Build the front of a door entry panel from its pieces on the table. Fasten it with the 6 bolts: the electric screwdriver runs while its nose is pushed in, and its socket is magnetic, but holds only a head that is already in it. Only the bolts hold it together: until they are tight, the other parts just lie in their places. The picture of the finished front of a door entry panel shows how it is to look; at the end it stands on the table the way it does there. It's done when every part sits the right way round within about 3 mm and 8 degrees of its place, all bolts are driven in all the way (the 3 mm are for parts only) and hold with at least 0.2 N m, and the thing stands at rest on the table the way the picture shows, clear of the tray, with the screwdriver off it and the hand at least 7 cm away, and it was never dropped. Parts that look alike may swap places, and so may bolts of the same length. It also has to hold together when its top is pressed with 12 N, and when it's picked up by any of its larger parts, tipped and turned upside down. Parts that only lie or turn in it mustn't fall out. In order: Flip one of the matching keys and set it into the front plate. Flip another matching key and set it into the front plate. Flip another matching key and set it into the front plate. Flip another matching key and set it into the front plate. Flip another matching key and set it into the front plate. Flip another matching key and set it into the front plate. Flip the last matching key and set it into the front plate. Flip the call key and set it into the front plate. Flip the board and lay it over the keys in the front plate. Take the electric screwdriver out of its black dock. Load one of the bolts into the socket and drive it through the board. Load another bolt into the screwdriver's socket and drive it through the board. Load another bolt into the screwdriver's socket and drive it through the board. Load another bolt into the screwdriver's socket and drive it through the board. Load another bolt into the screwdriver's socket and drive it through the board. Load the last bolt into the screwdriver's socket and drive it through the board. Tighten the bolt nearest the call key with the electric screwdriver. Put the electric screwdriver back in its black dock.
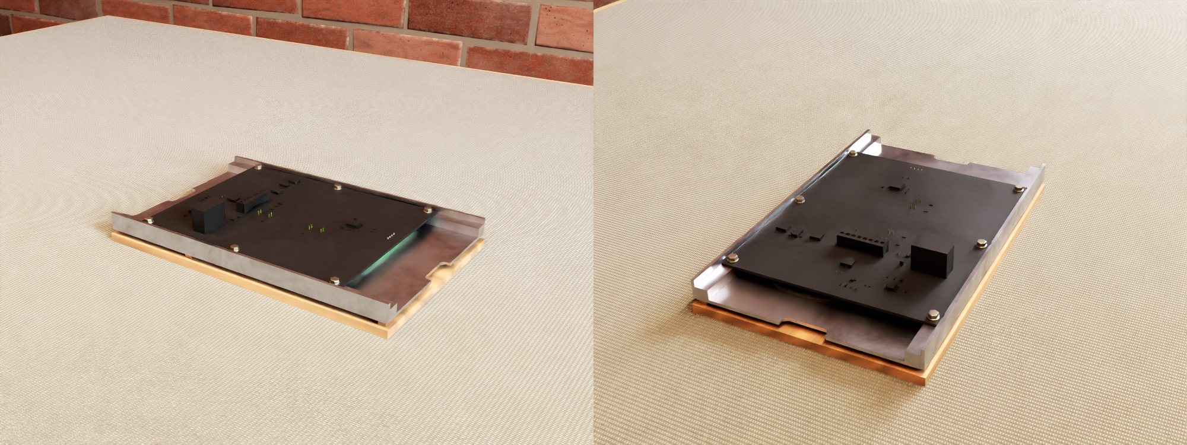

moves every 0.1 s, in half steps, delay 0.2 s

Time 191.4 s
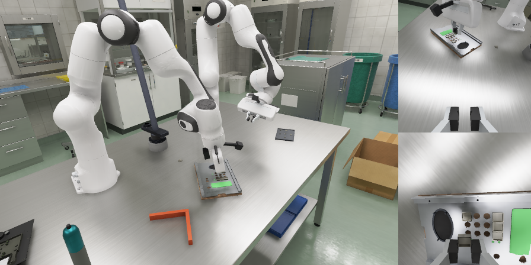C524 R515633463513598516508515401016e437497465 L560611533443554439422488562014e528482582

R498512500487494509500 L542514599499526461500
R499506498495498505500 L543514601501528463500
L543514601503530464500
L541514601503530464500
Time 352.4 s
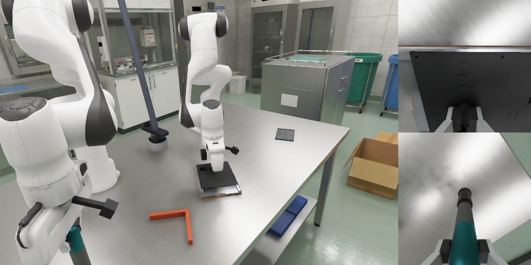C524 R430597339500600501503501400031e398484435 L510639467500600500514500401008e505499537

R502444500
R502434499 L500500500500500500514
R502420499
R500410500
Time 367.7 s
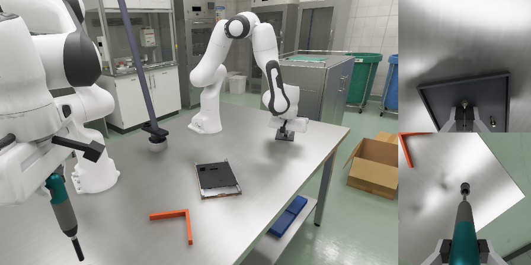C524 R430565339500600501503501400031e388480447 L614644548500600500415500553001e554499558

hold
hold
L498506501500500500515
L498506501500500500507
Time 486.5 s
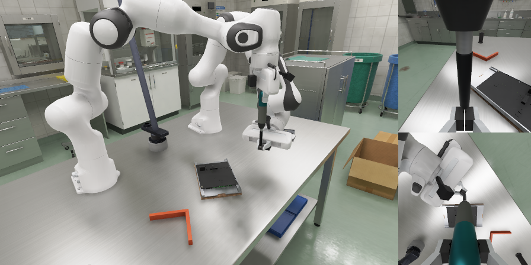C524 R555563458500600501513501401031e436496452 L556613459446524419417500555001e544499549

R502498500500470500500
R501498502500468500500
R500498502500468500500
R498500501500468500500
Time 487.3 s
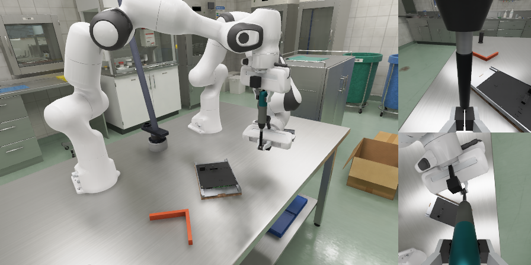C524 R555563458500600501558501419031e436496451 L557613459446524419417500555002e544499549

R500500500500468502500
R500500502500470500500
R500498500502474500500
R500498500501478502500
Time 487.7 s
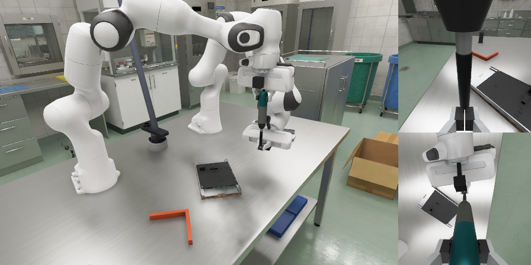C524 R556563458500600501576501435031e437496450 L556613459446524419417500555001e544499549

R500500500500484502500
R498500501500492500500
R498500500
R500500500501500502500
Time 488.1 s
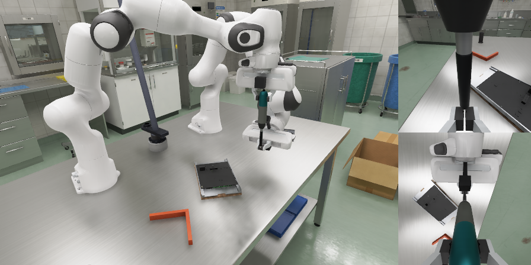C524 R556563458500600500585500447031e437497450 L557613459446524419417500555002e544499549

R500500500
hold
hold
hold
hold
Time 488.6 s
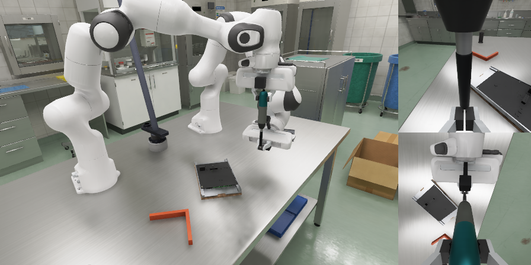C524 R556563457500600501585501447031e437496449 L557613459446524419417500555002e544499549

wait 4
R500498500 L500500500500500500515
L500500500500500500507
hold
hold
R500496500
R500492500
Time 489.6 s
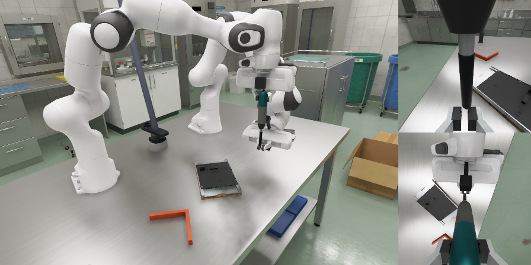C524 R556563458499600501585501447031e437497449 L557613459446524419417500555007e544499549

R500486500
R500480500
R495476503 L501500502
R478482515500514498500 L512494519
R458492529499530498500 L526490543
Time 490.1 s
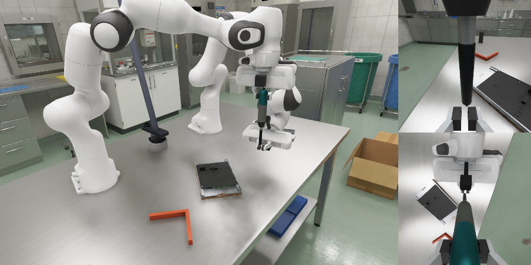C524 R556561458499600501585501447031e437497449 L557613459446524419417500555007e544499549

R440510543498544500500 L541490568504500493500
R430528551500552502500 L547498586510502486500
R428548550501558502500 L550504590515504479500
R429560548502558500500 L550514590521506474500
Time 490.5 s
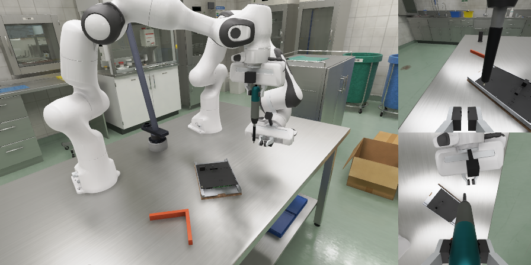C524 R548560463500600501572500431031e429491453 L562612467447526419417501555007e544496553

R429564547500558500500 L548516590524506471500
R431560545500556502500 L548516592524508469500
R444556536500548502500 L546518591524508469500
R461550525500538500500 L546520591524508471500
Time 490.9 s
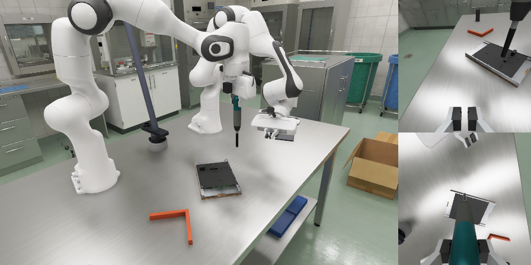C524 R532572474501600501535501406031e418486458 L572614487451545425419509558007e542491561

R478536515502526500500 L547520594523510473500
R490522508501516502500 L551520597526510471500
R498510501 L548520600526510471500
L546518600525512473500
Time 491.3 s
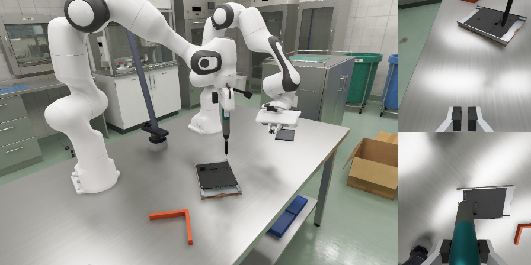C524 R523583480500600501505501400031e415484460 L582617507459566437426516565007e539488567

L548518600527512474500
L551516595527512474500
L553514595527512474500
L552512597527514476500
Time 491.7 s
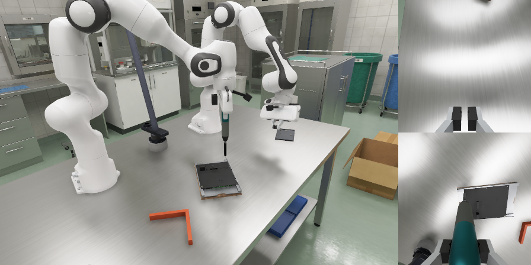C524 R523585480499600501502501400031e416485460 L593621528469583454435517574007e538486572

L551512597527514476500
L549514594528514476500
L547518594528512478500
L546520589528512478500
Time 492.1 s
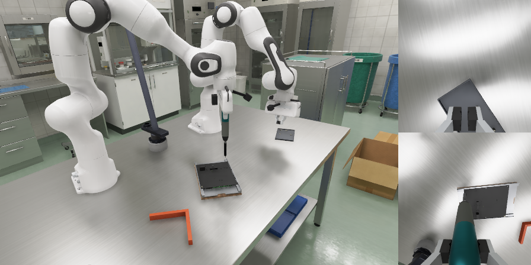C524 R523585480499600501502501400031e416485460 L604624548482594472446514583007e539486575

L538530573525512481500
L528536552522510485500
L519534533515506489500
L509524514510504492500
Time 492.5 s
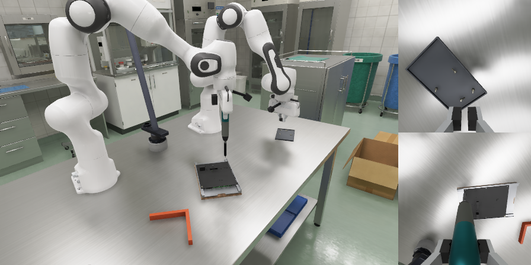C524 R523585480499600501503501400031e416485460 L612627565493599490454506589007e544488573

L503514505
hold
hold
hold
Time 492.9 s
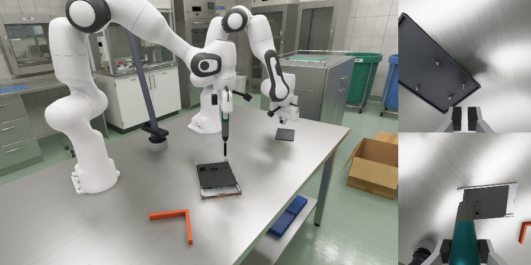C524 R523585480499600501503501400031e416485460 L616634571500600500459500591007e549492569

hold
hold
hold
hold
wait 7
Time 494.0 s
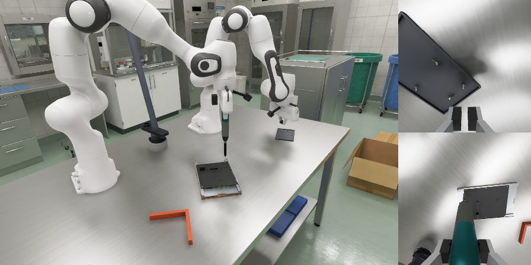C524 R523585480499600501503501400031e416485460 L616634571500600500459500591007e549492569

hold
hold
hold
hold
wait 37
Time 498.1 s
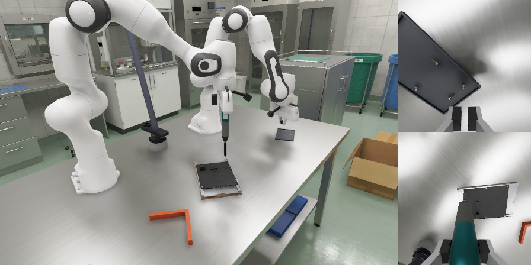C524 R523585480499600501503501400031e416485460 L616634571500600500459500591007e549492569

hold
hold
hold
hold
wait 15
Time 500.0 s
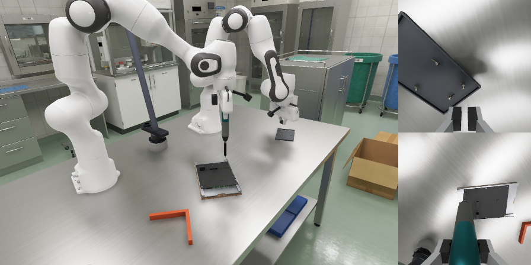C524 R523585480499600501503501400031e416485460 L616634571500600500459500591007e549492569

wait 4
L499504498500500500504
L493518496500502500500
L487530493
L487534495
L491530496500502500500
L496520499
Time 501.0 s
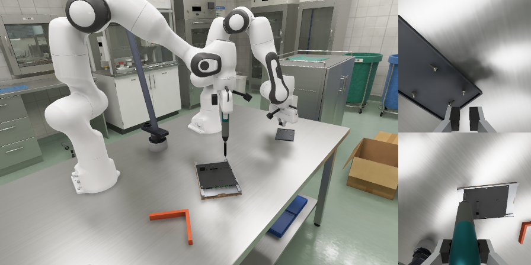C524 R523585480499600501503501400031e416485460 L614637570500600500460500591011e551493568

L500512498
L502506500
L501506502
L502504500
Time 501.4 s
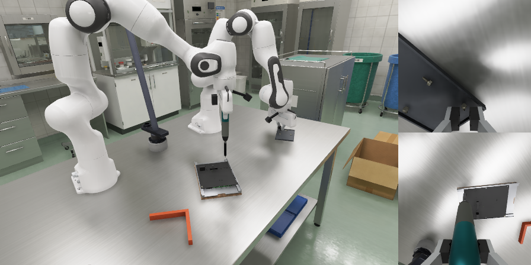C524 R523585480499600501503501400031e416485460 L613642569500600500460500592011e555496567

L500504498
hold
L500502500500500500495
hold
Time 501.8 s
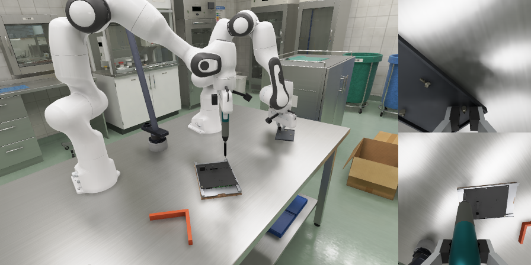C524 R523585480499600501503501400031e416485460 L613643570500600500460500592012e556497566

hold
hold
hold
hold
L498502500500500500497
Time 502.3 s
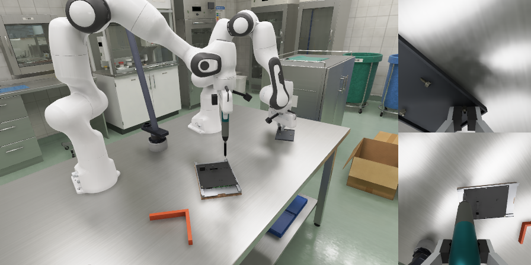C524 R523585480499600501503501400031e416485460 L613643570500600500460500592006e556497566

L499502494
L499500487
L500500482500500500507
L501500478
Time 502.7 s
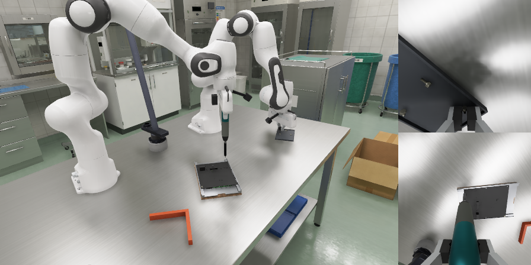C524 R523585480499600501503501400031e416485460 L613643569500600500460500592006e556497566

L501500480
L499502485500500500514
L500502492500500500506
hold
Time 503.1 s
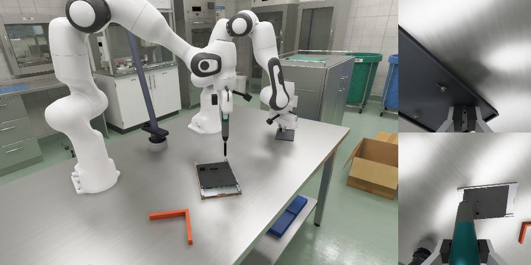C524 R523585480499600501503501400031e416485460 L613643565500600500460500592006e555497564

hold
L500500500
hold
hold
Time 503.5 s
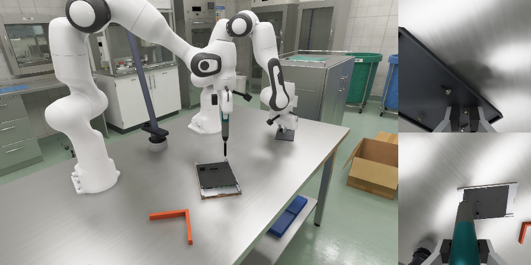C524 R523585480499600501503501400031e416485460 L613643564500600500460500592012e555497564

hold
hold
hold
hold
hold
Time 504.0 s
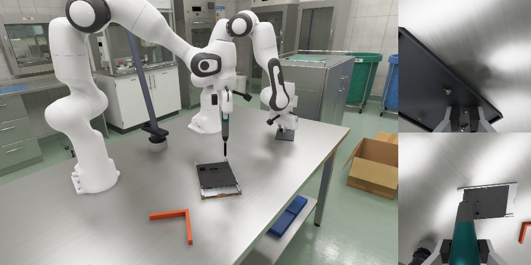C524 R523585480499600501503501400031e416485460 L613643564500600500460500592012e555497564

hold
hold
hold
hold
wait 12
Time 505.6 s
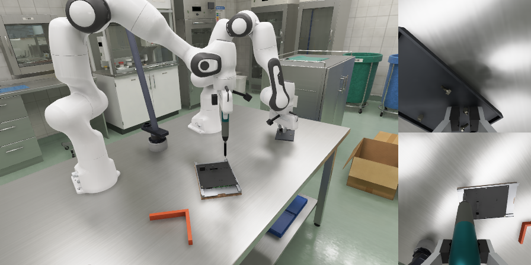C524 R523585480499600501503501400031e416485460 L613643564500600500460500592012e555497564

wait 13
R502506499 L501500502500494500500
R507522498 L507500506500486500500
R507528498 L510500509500482500500
R504522499 L512498509500480500500
R502512500 L511498507500484500500
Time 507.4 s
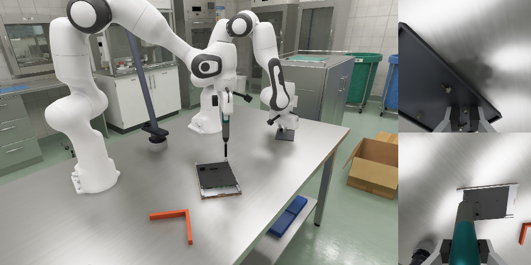C524 R523587480499600501503501400031e418485459 L614643564500600500456500590012e555498564

R498508500 L505502503500490500500
R500504498 L501504502500494500500
R503500497
R504500499 L500502500
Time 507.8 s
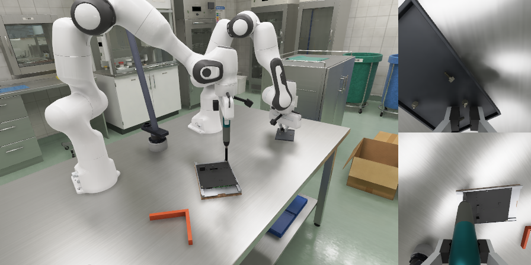C524 R524591480499600501503501400031e420486459 L616643566500600500445500584012e556498563

R503498503 L500502500
R499498506499500498500
R495498505 L500500500500500500488
R494498501
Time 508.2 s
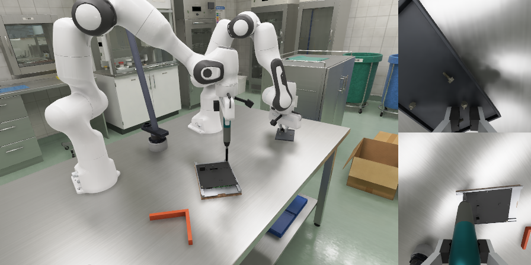C524 R524591480499600501502501400031e421487458 L616644566500600500444500583012e556499563

R497498495
R502498492
R505498495
R504498499
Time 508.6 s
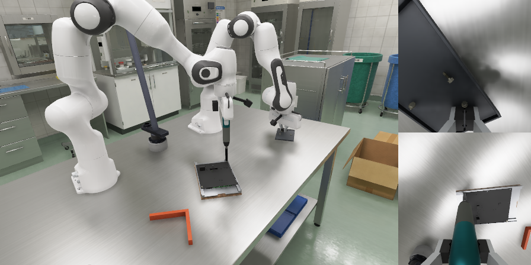C524 R524591480500600501503501400031e420486459 L616644566500600500444500583002e556499563

R503498505
R501498506
R497498503
R496498499
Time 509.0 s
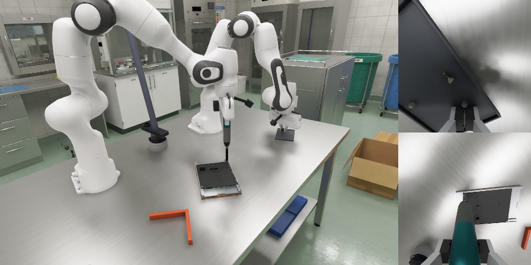C524 R524591479500600501502501400031e420486458 L616644566500600500444500583002e556499563

R497498497
R499498496
R503496497
R504498499
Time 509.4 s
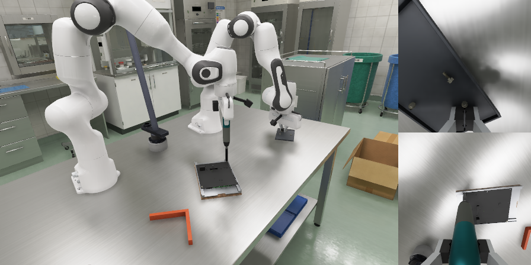C524 R524591480500600501503501400031e420486459 L616644566500600500444500583002e556499563

R503498503
hold
R500498500
R498502500
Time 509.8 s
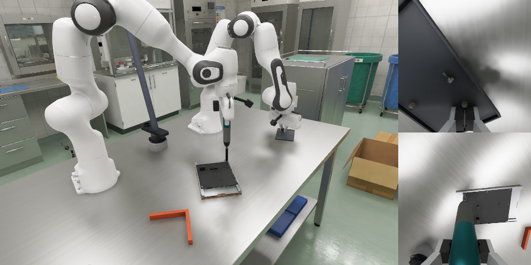C524 R524591480499600501502501400031e420486458 L616644566500600500444500583002e556499563

R500502500
hold
hold
hold
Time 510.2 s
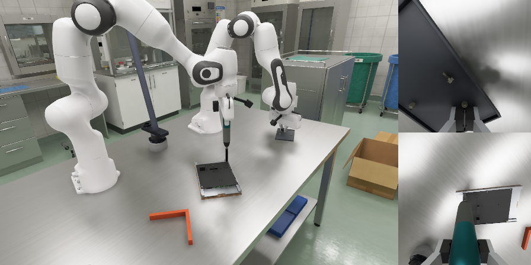C524 R524592480500600501502501400031e420486459 L616644566500600500444500583002e556499563

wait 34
R500500500
hold
R500502500
hold
hold
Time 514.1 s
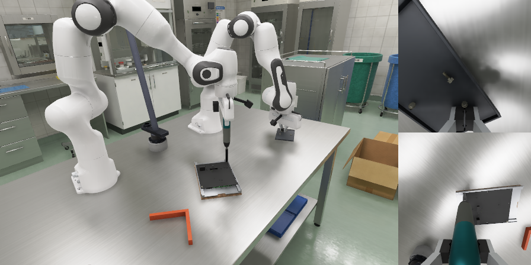C524 R524592480500600501502501400031e421486458 L616644566500600500444500583002e556499563

hold
hold
hold
hold
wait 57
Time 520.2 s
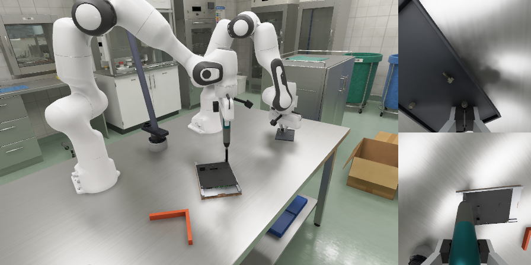C524 R524592480500600501502501400031e421487458 L616644566500600500444500583002e556499563

hold
R498502500
R498504500
R498506500 L500482498
R498508500 L499458498
L487436486498500501500
L468430472493498504500
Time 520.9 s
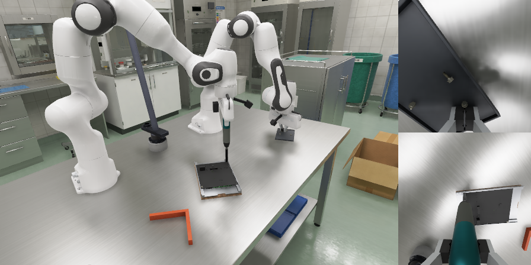C524 R524592480500600501502501400031e420486458 L616643566500600500444500583002e555498563

L446444450487494509500
L427474437482492514500
L416494430479490518500
R500506498 L414498430477490517500
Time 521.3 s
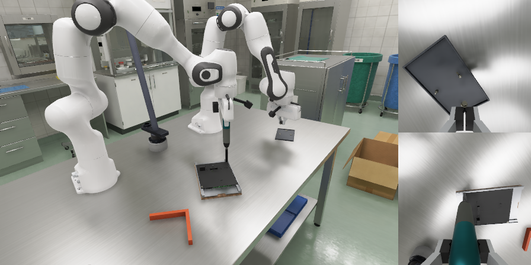C524 R524593480500600501502501400031e420486458 L610629560497600495443503582002e542488570

L416498430477490517500
L418498431477490519500
R500506500 L419496429479492520500
R500504502 L417494426479492520500
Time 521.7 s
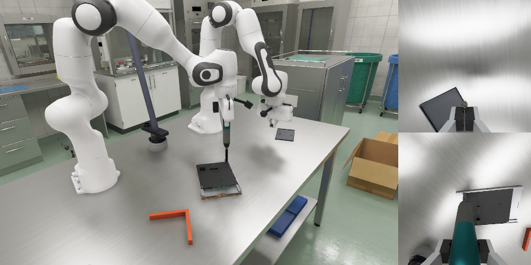C524 R524593480500600501503501400031e421487458 L592628545487597479436508576002e535485573

L416496424479492520500
R498504500 L417498426479492520500
L417498428478492521500
L416496430478492521500
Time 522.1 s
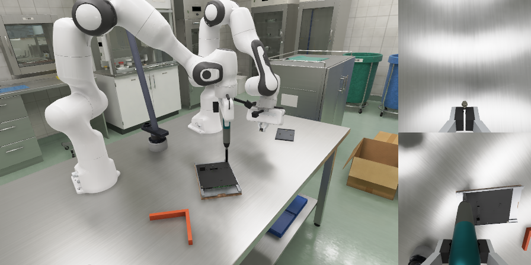C524 R524593480500600501502501400031e421487458 L576627532477591465430510571002e530484572

R498506500 L416496432480492522500
L418494433480492522500
R499506498 L418494433480492522500
L418494431480494522500
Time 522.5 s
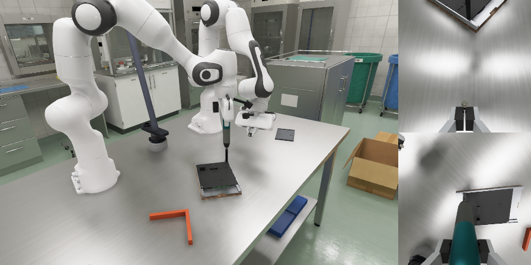C524 R524593480500600501502501400031e421487458 L556626515467579449424509564002e528484570

R500504498 L421498429480494522500
L423504428480494522500
L435520431481494520500e511528437
L449538438483496519500
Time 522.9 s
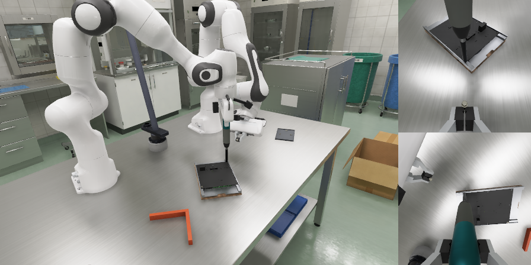C524 R524593480500600502502502400031e421486458 L539625501458565437419505559002e526485564

R500504502 L467544457488496516500
L480538472491496510500
L489528485
L494522490
